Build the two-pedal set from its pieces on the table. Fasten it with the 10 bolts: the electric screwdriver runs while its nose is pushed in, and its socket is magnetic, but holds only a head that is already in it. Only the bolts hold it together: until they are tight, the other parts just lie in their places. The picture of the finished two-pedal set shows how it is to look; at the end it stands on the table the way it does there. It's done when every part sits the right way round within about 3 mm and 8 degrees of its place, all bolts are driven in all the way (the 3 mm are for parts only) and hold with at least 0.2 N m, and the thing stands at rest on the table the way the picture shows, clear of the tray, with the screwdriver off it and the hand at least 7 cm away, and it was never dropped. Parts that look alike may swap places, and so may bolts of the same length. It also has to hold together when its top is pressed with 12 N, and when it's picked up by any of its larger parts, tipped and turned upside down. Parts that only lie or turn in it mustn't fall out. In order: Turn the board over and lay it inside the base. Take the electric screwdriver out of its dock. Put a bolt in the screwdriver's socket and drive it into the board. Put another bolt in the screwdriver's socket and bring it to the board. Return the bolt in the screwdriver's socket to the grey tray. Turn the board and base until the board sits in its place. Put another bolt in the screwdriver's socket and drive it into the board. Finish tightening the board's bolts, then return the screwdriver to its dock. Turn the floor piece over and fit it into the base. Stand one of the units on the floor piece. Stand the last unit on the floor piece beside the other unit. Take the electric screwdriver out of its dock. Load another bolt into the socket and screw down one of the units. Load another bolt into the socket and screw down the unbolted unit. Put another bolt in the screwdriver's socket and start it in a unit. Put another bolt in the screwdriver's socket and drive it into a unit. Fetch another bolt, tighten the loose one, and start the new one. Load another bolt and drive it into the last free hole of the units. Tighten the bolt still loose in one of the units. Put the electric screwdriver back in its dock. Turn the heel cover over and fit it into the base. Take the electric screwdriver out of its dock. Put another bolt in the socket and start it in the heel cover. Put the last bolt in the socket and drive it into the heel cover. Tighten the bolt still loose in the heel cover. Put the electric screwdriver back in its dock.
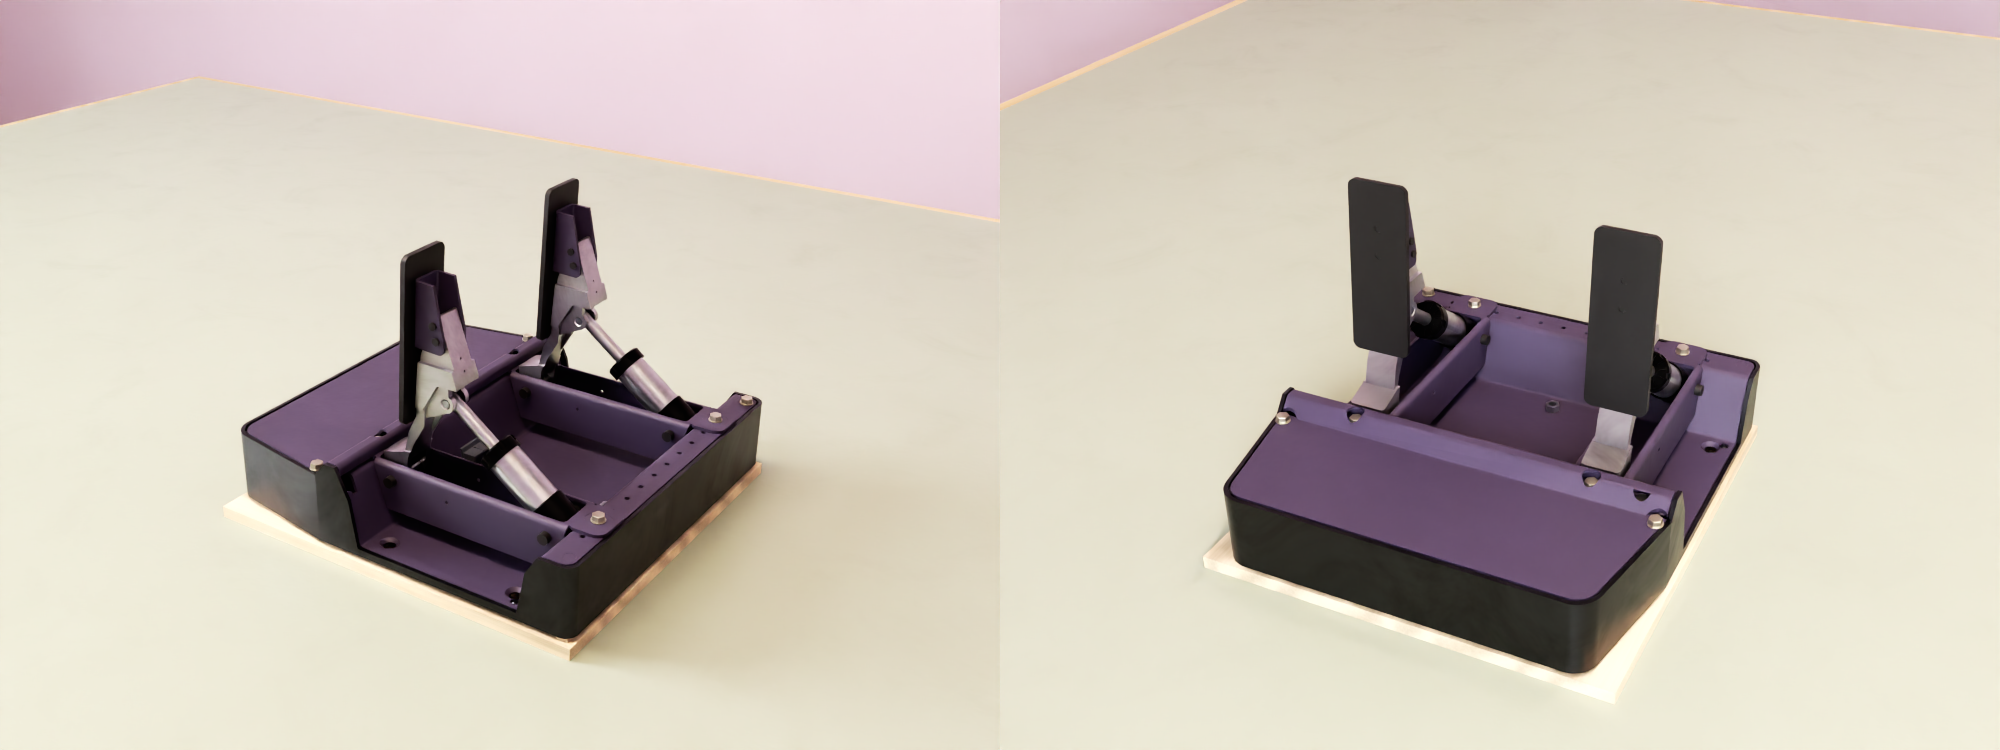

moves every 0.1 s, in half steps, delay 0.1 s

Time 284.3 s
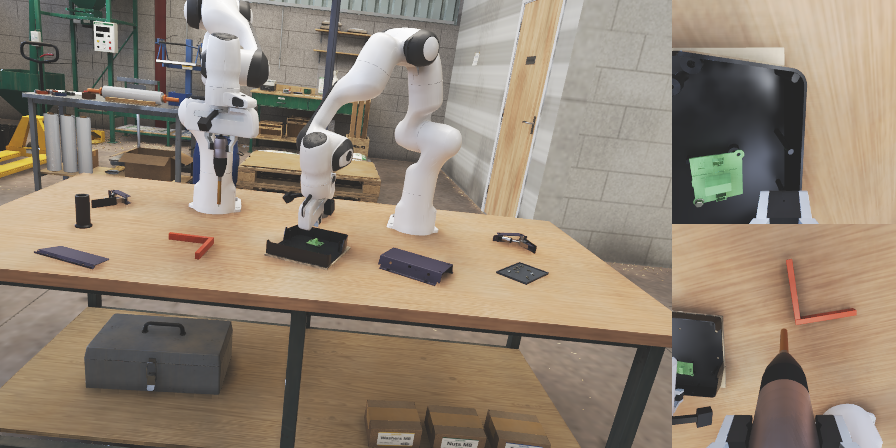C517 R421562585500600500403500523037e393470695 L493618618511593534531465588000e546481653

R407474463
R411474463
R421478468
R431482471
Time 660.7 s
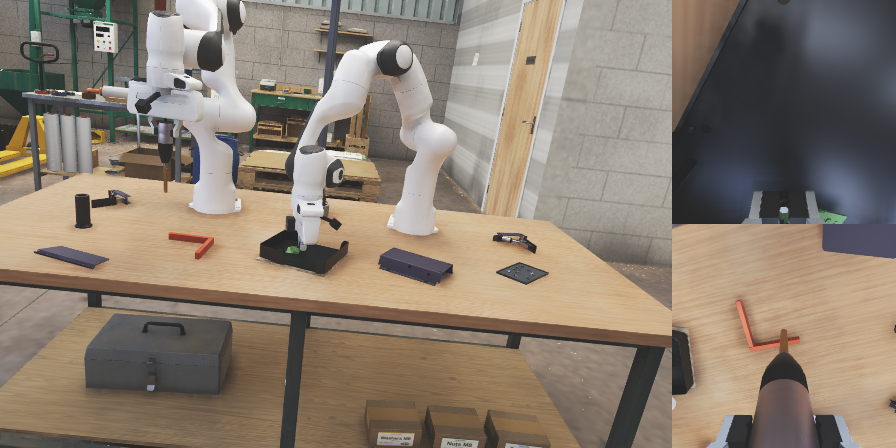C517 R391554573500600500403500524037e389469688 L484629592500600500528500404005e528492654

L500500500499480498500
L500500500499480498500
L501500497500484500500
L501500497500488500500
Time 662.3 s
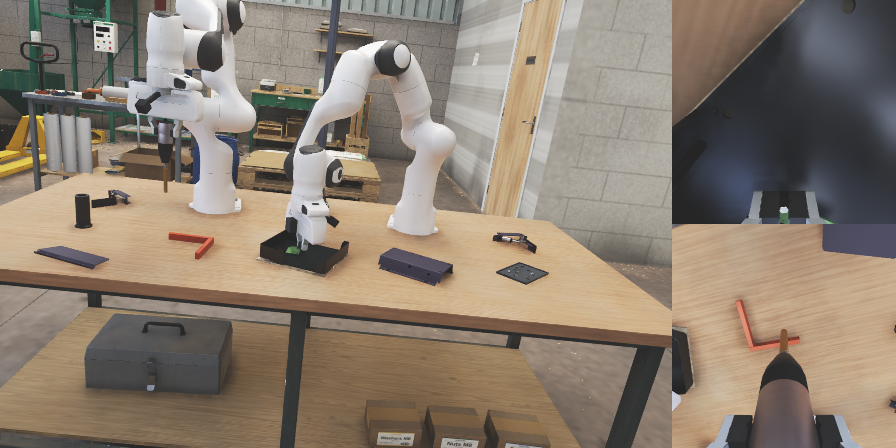C517 R391554573500600500403500524037e389469688 L484629593500600500548500412005e527493655

hold
hold
hold
hold
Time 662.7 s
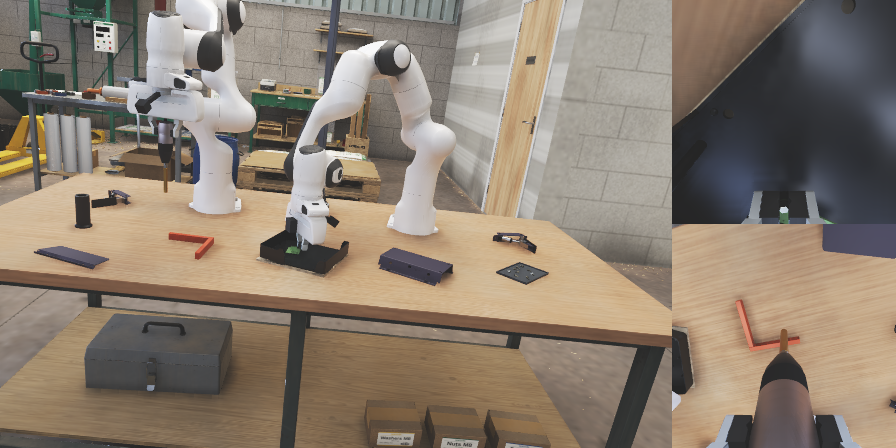C517 R391554573500600500403500524037e389469688 L484629593500600500548500412005e527493655

hold
hold
hold
hold
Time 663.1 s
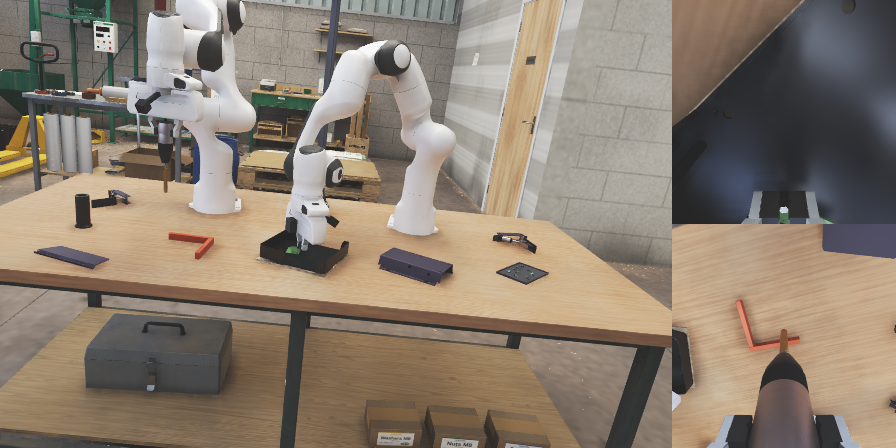C517 R391554573500600500403500524037e389469688 L484629593500600500548500412005e527493655

hold
hold
hold
hold
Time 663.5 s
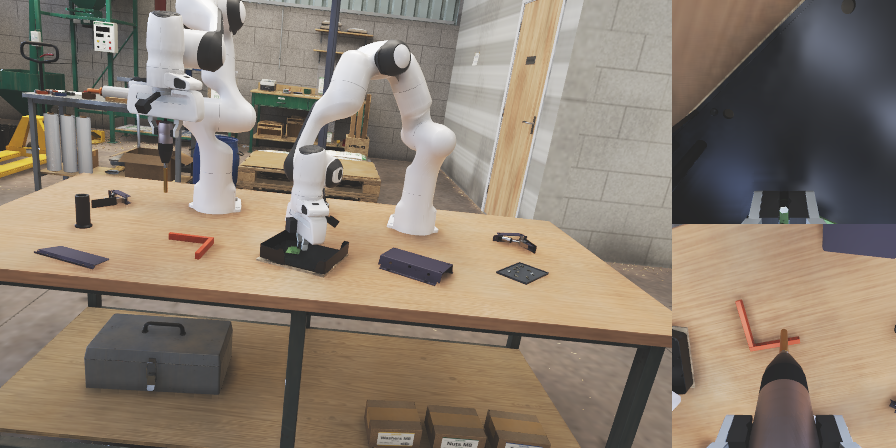C517 R391554573500600500403500524037e389469688 L484629593500600500548500412005e527493655

hold
hold
hold
hold
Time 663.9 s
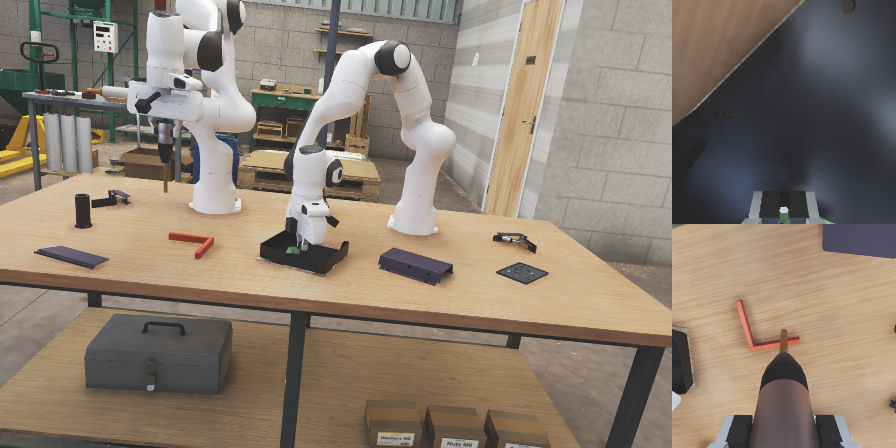C517 R391554573500600500403500524037e389469688 L484629593500600500548500412005e527493655

hold
hold
hold
hold
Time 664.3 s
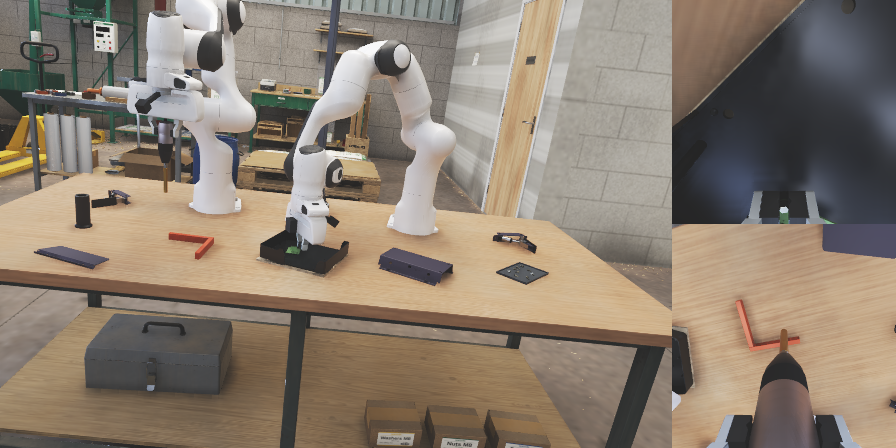C517 R391554573500600500403500524037e389469688 L484629593500600500548500412005e527493655

hold
hold
hold
hold
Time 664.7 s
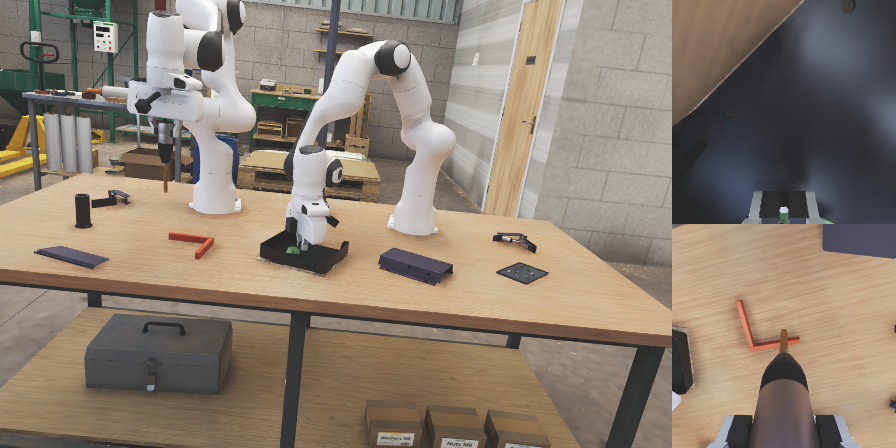C517 R391554573500600500403500524037e389469688 L484629593500600500548500412005e527493655

hold
hold
hold
hold
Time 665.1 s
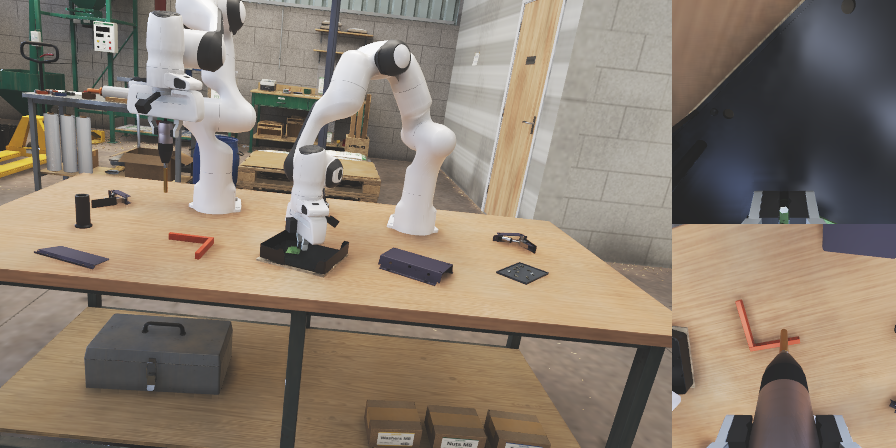C517 R391554573500600500403500524037e389469688 L484629593500600500548500412005e527493655

hold
hold
hold
hold
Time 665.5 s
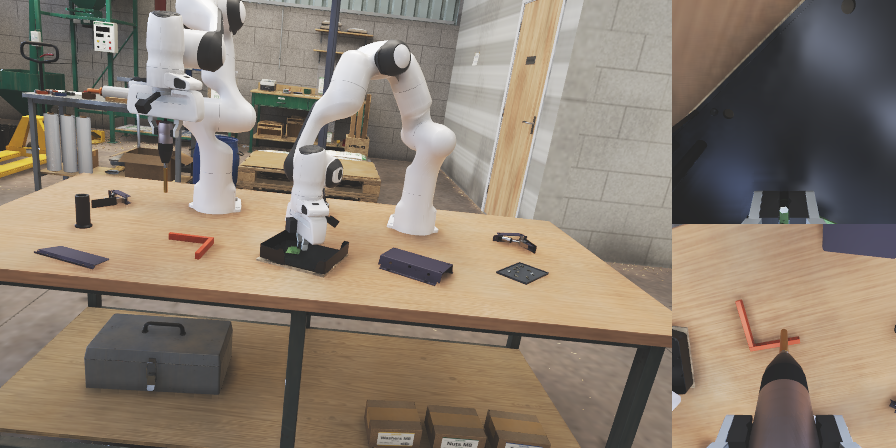C517 R391554573500600500403500524037e389469688 L484629593500600500548500412005e527493655

hold
hold
hold
hold
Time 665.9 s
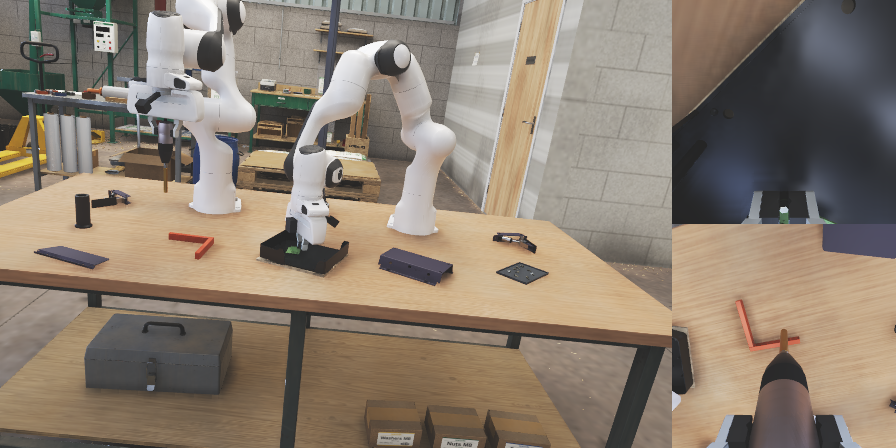C517 R391554573500600500403500524037e389469688 L484629593500600500548500412005e527493655

hold
hold
hold
hold
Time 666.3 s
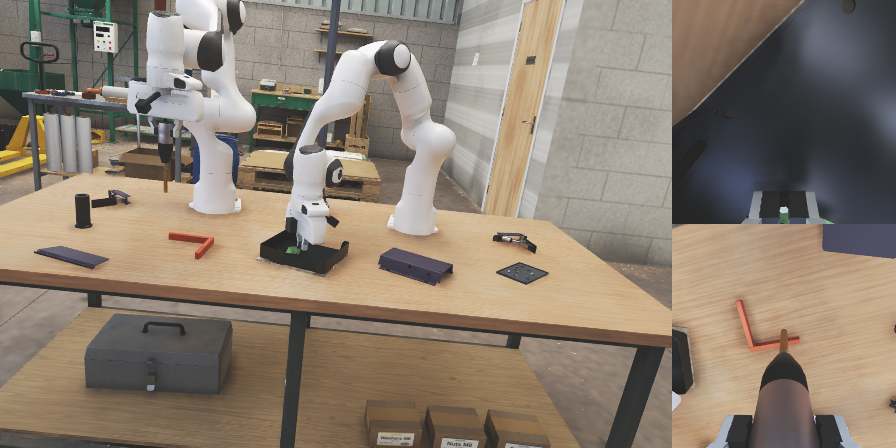C517 R391554573500600500403500524037e389469688 L484629593500600500548500412005e527493655

hold
hold
hold
hold
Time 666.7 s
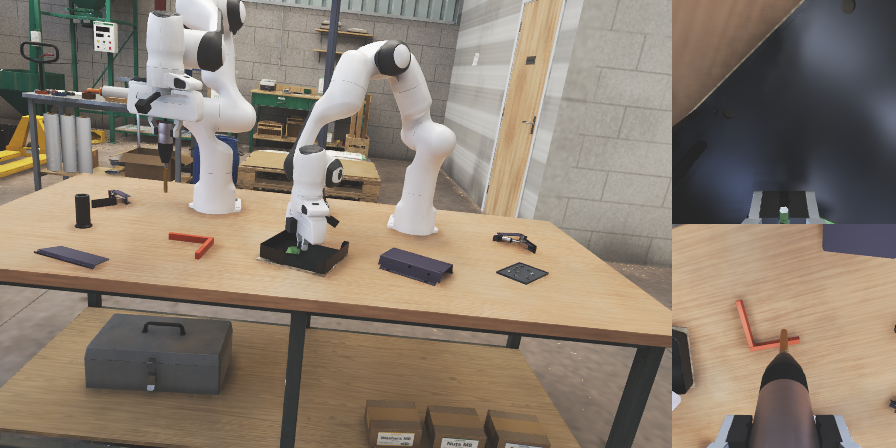C517 R391554573500600500403500524037e389469688 L484629593500600500548500412005e527493655

hold
hold
hold
L500502500500498500500
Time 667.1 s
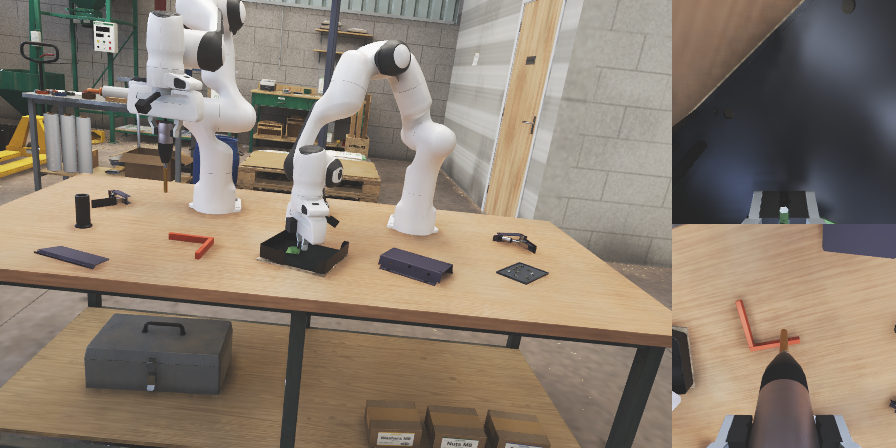C517 R391554573500600500403500524037e389469688 L484629593500600500548500412005e527493655

L500502500500494500500
L500502500500490500500
L498502501500484500500
L498502501500480500500e489504510
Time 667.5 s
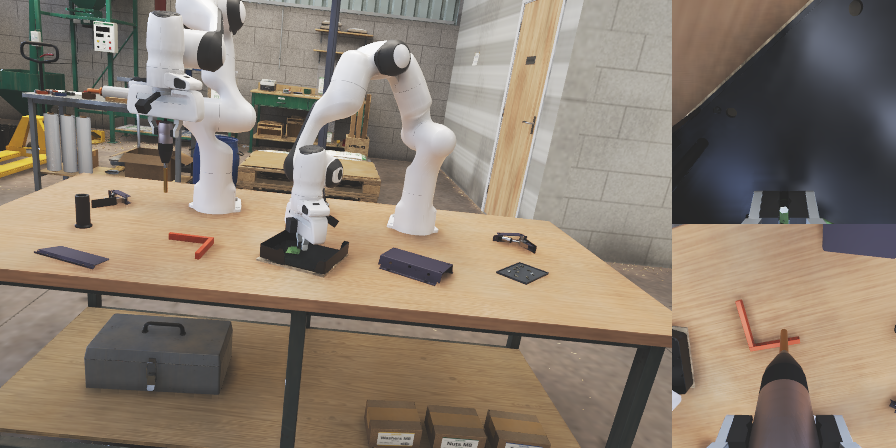C517 R391554573500600500403500524037e389469688 L484629593500600500551500414005e527493655

L498502501500478500500
L498502501500476500500
L498502501500474500500
L498502501500474500500
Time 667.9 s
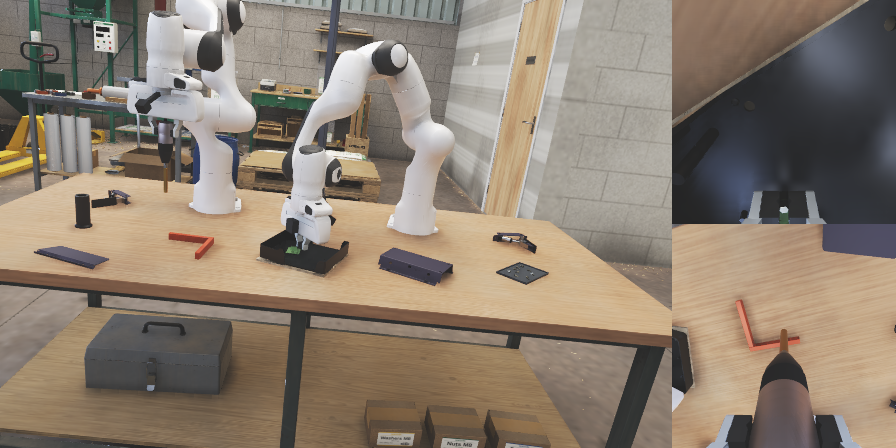C517 R391554573500600500403500524037e389469688 L484629593500600500565500424005e525493657

L498502501500474500500
L498502501500474500500
L498502501500476500500
L498502501500480500500
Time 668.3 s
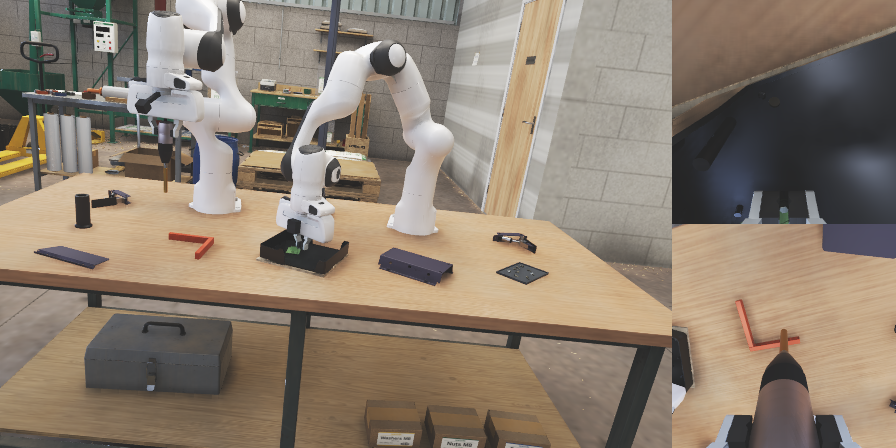C517 R391554573500600500403500524037e389469688 L484629593500600500578500438005e524494659

L498502501500484500500
L500502500500490500500
hold
L500502500500498500500
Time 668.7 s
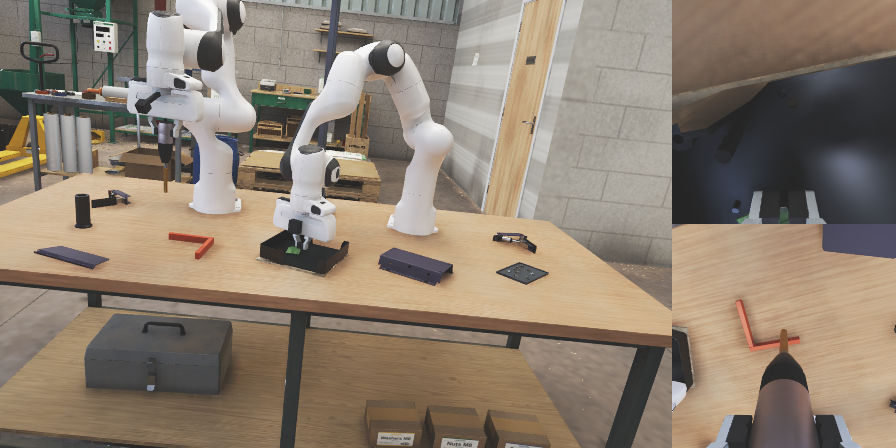C517 R391554573500600500403500524037e389469688 L484629593500600500585500448005e524494659

hold
hold
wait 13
L500502500500500500514
L500502500500500500505
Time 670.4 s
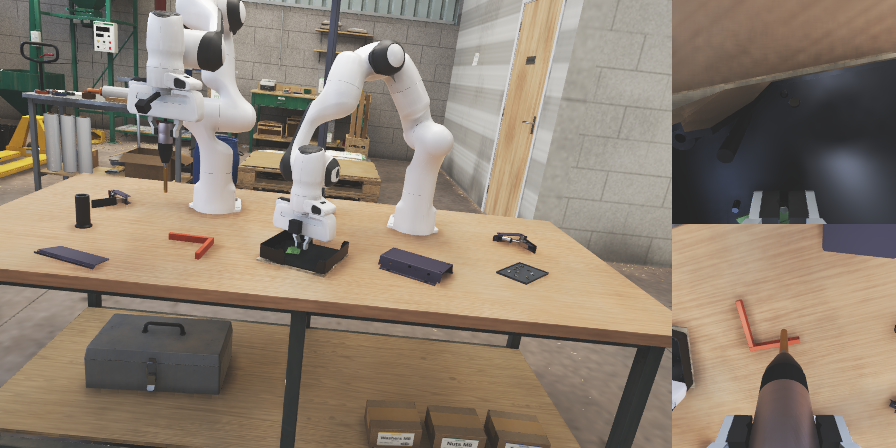C517 R391554573500600500403500524037e389469688 L484629593500600500586500448005e524494659

hold
hold
L499500498500500500497
hold
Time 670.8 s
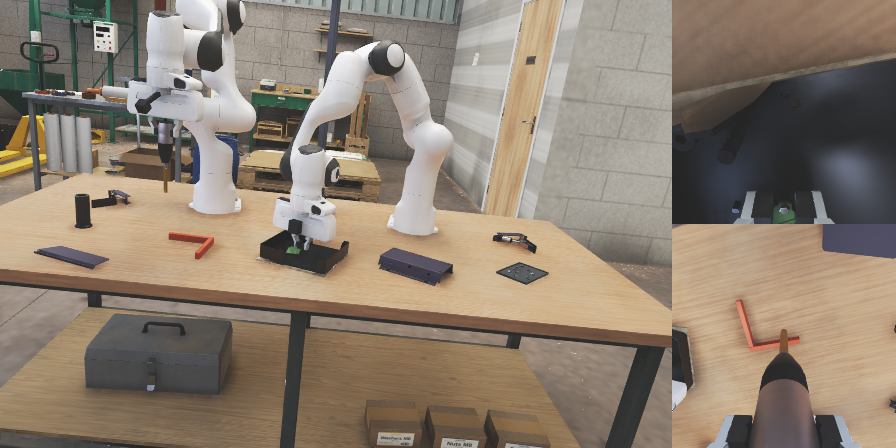C517 R391554573500600500403500524037e389469688 L483630593500600500586500448010e524494659

hold
L500500500500500500497
hold
hold
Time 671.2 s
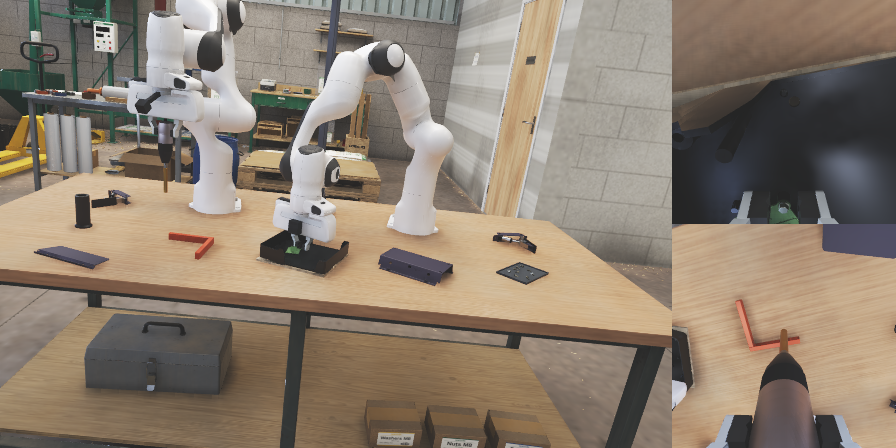C517 R391554573500600500403500524037e389469688 L483630593500600500586500448016e524494659

L500500500500500500497
L500500500500500500497
L501498502
L501494502
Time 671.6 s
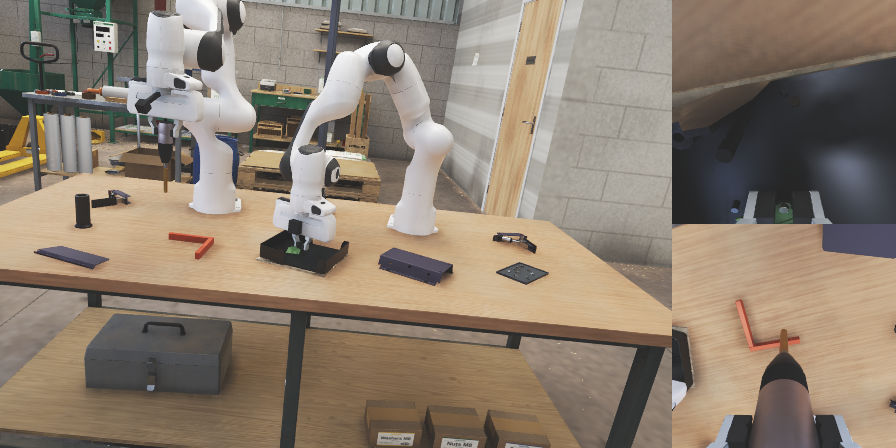C517 R391554573500600500403500524037e389469688 L483630593500600500586500448011e524494659

L500490500
L499484498500502500500
L499480498500504500540
L499478498500510500540
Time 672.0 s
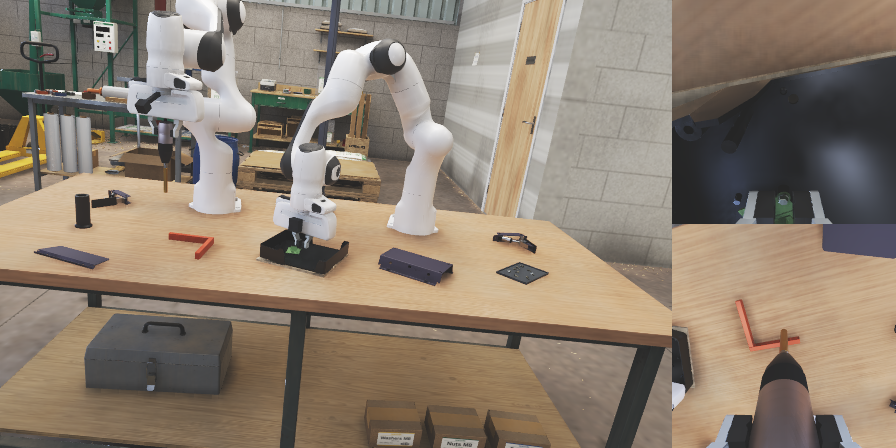C517 R391554573500600500403500524037e389469688 L484627593500600500585500448011e525493660

L497480499500516500540
L496484495500524500540
L496490495500530500500
L495492493500532500500
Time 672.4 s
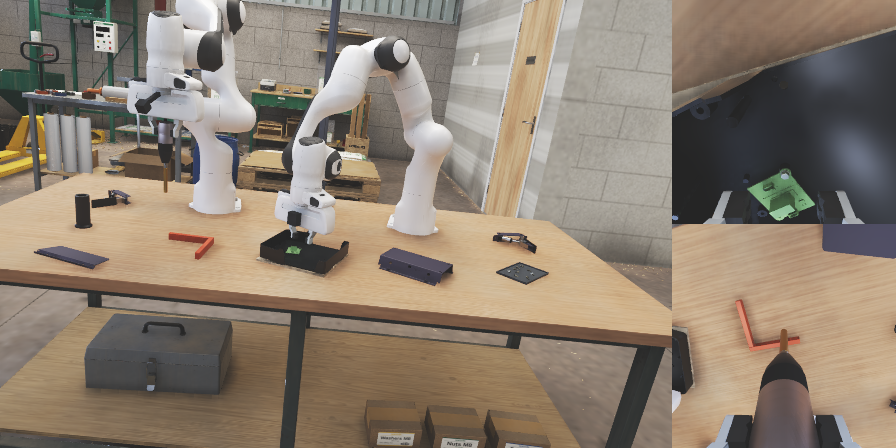C517 R391554573500600500403500524037e389469688 L483623592500600500579500438047e527490660

L494490494500532500500
L495490493500534500500e502498499
L495492493500534500500
L494494496502534499500
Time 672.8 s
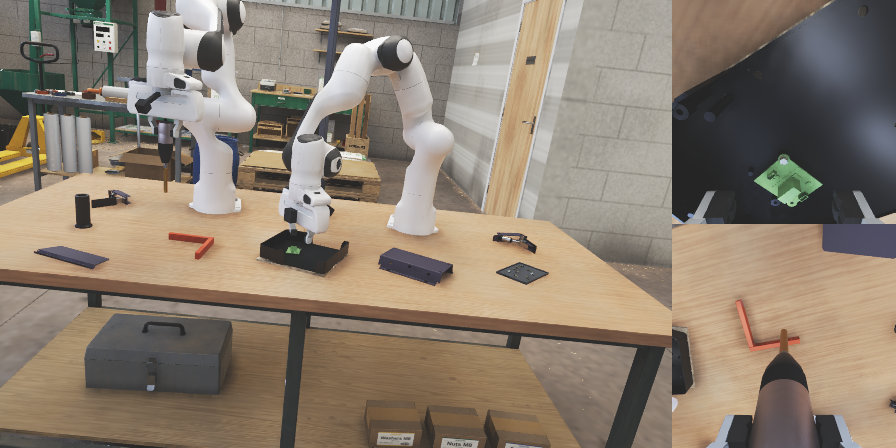C517 R391554573500600500403500524037e389469688 L482621591500600500561500420059e529489659

L495492493500534500500
L494492494500534500500
L495494493500532500500
L495492493500532500500
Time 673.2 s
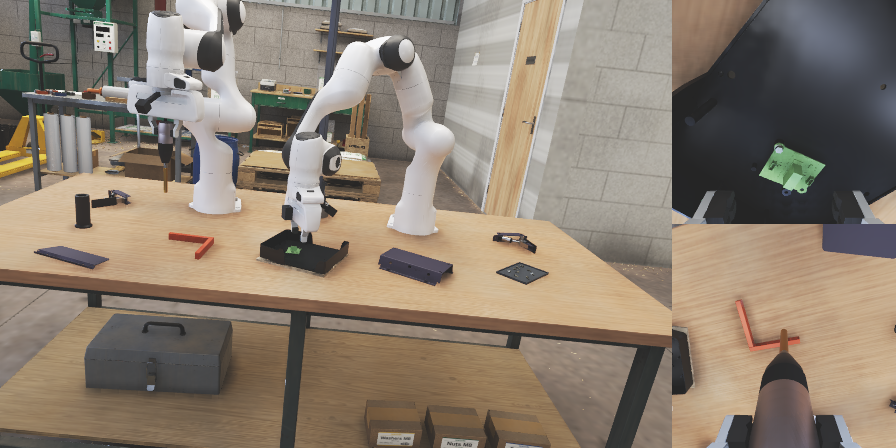C517 R391554573500600500403500524037e389469688 L481620590500600500538500407059e530489658

L495490493500534500500
L494490494500534500500
L495492493500532500500
L496492495500528500500
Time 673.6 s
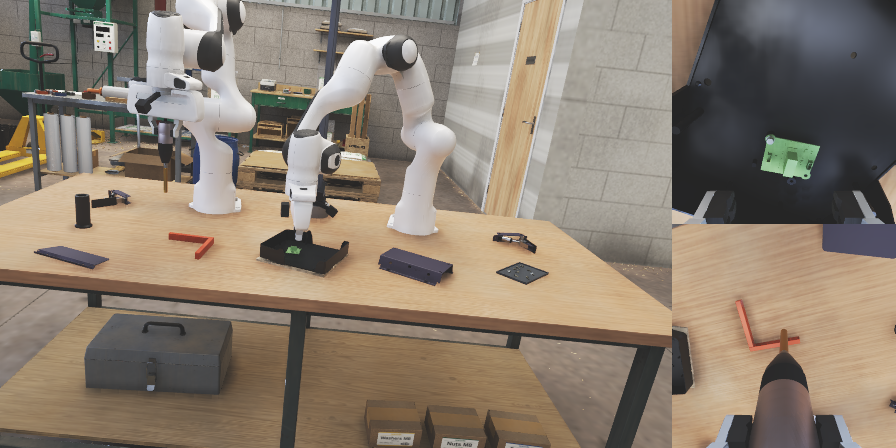C517 R391554573500600500403500524037e389469688 L480618588500600500513500401059e532488656

L496492495501524502500
L499496496501516502500
L499500498500508500500
L500500500
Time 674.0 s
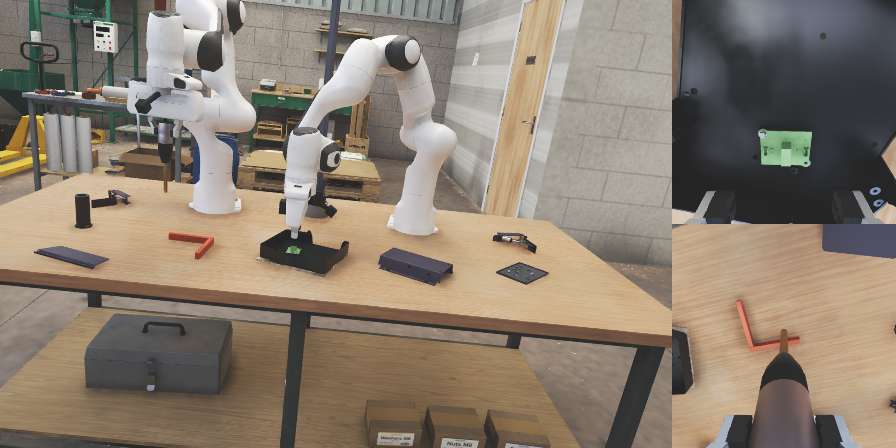C517 R391554573500600500403500524037e389469688 L479617587500600500495500400059e533488655

L500500500500502500500
hold
L500500500
hold
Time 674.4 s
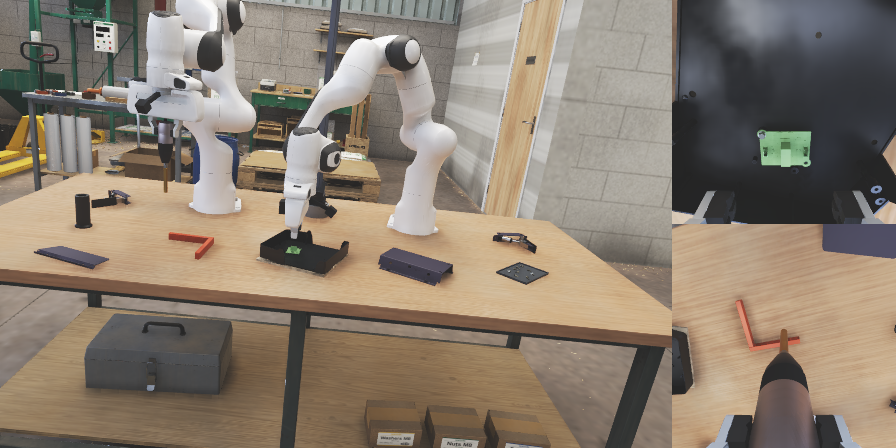C517 R391554573500600500403500524037e389469688 L479617587500600500493500400059e533488655

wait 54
L500502500
L498508501
L497518499
L497528499
L499532498
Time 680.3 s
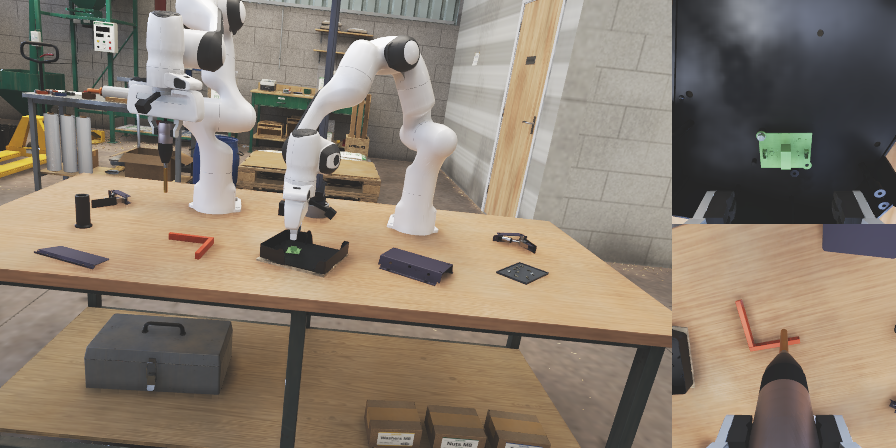C517 R391554573500600500403500524037e389469688 L479618587500600500493500400059e532489654

L498536501
L498534501500502500500
L500530500e481518494
L499522498
